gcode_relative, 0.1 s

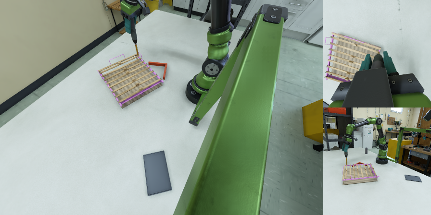R 481 -48 217, 32 1 -95, 7 -100 1, 35. Camera 12 444 528, 23 -41 -88, -87 -49 0

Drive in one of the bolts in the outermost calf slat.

G91 G1 X0.0 Y0.0 Z0.0 A0.0 B0.0 C0.0 S0.0
